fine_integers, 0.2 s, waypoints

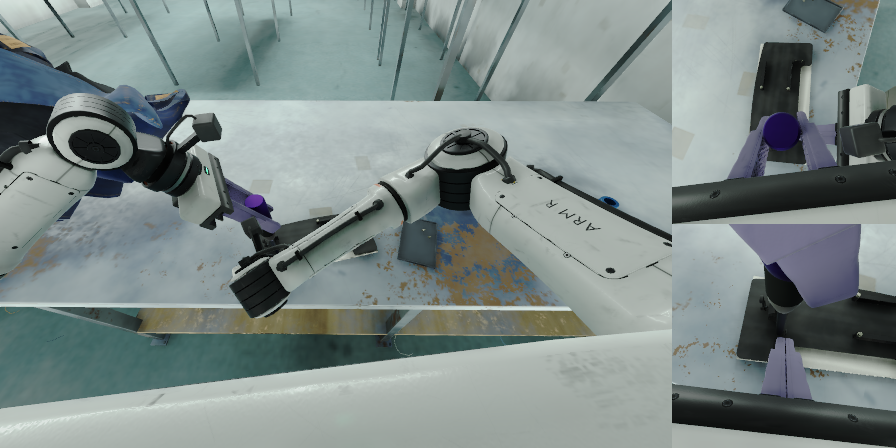R 403 97 33, 56 8 -82, 13 -99 0, 0. L 431 98 171, 18 -47 -86, -94 -35 -1, 37. Base. Head -6 54. Camera 142 -8 529, 59 -6 -81, -10 -99 0
40344,9678,3313,-29548,-1971,-9229,0,43074,9841,17149,22790,-15883,6209,3723,0,0,0,-1049,9417

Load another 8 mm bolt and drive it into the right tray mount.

40343,9691,3388,-29521,-1983,-9289,10,42970,9832,16669,22780,-15872,6155,101,1,-1,1,-1051,9417
